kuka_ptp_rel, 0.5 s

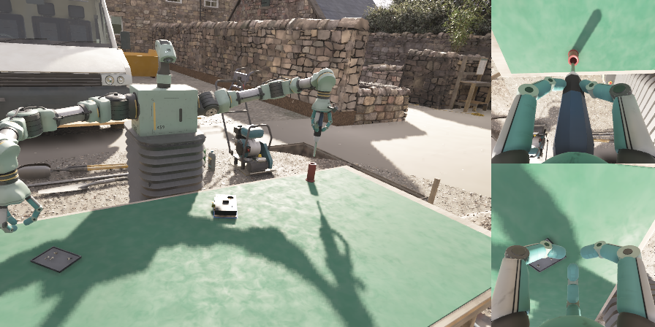R joints 85 68 -85 64 -124 109 -13, 481 -584 90, -1 4 -100, -90 44 3, 26, tips 0 -21 132, 18 10 133, -18 10 133. L joints 141 74 -126 65 -136 136 -126, 386 651 277, 0 0 -100, 47 -88 0, 26, tips 0 19 143, 18 -10 144, -20 -12 145. Torso joints 282. Base. Camera 1522 -455 650, -80 49 -35, 50 86 7

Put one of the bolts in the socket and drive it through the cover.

R: PTP_REL {A1 1.42, A2 -2.77, A3 -0.93, A4 -1.60, A5 -0.54, A6 0.58, A7 -5.28}
R: GRIP(67.9)
R: SET_thumb({thumb_x 0.0, thumb_y -23.1, thumb_z 12.6})
R: SET_index({index_x 20.1, index_y 11.3, index_z 11.9})
R: SET_middle({middle_x -20.1, middle_y 11.3, middle_z 11.9})
L: PTP_REL {A1 -0.07, A2 -0.03, A3 0.01, A4 -0.07, A5 0.05, A6 -0.05, A7 0.00}
L: GRIP(11.8)
